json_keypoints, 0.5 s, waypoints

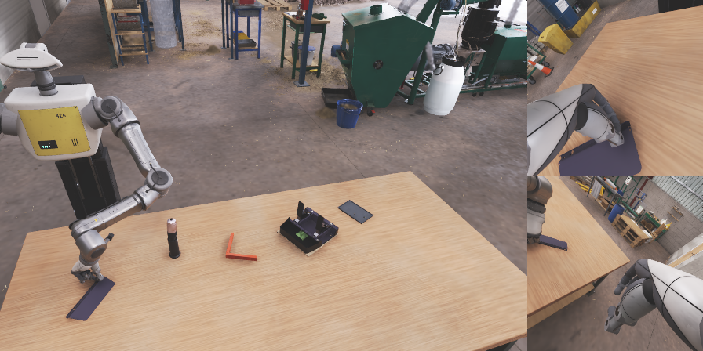R 620 -320 1019, 1 0 -100, 90 44 1, 13, tips 16 30 122, 18 71 123, 7 47 80, -11 43 71. L 606 115 770, 11 22 -97, 43 87 24, 0, tips 19 -45 123, 20 -55 124, 7 -48 68, -11 -47 60. Base. Camera 1572 480 1892, -78 23 -58, 26 97 4
{"right": {"points": [618.9, -320.7, 1139.2, 605.1, -327.4, 1019.1, 634.5, -313.0, 1019.4], "thumb": [16.3, 30.4, 122.3], "index": [18.0, 71.4, 123.2], "middle": [6.7, 47.4, 79.9], "ring": [-10.9, 43.3, 71.5]}, "left": {"points": [593.5, 89.6, 886.3, 610.7, 124.2, 772.3, 602.2, 106.8, 767.4], "thumb": [18.6, -44.8, 123.0], "index": [20.2, -55.5, 124.0], "middle": [7.4, -48.2, 68.0], "ring": [-10.7, -46.5, 60.0]}, "base": [0.0, 0.0, 0.000]}

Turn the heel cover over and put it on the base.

{"right": {"points": [619.1, -321.0, 1139.0, 605.3, -327.8, 1018.9, 634.5, -313.4, 1019.2], "thumb": [16.1, 30.3, 122.2], "index": [17.9, 71.1, 123.1], "middle": [6.7, 47.5, 80.1], "ring": [-10.9, 43.5, 71.0]}, "left": {"points": [603.1, 36.8, 885.7, 608.0, 75.6, 771.7, 605.7, 55.8, 766.8], "thumb": [22.6, -67.9, 109.0], "index": [23.2, -37.6, 112.9], "middle": [7.4, -48.2, 67.9], "ring": [-10.7, -46.5, 59.9]}, "base": [0.0, -0.3, 0.000]}
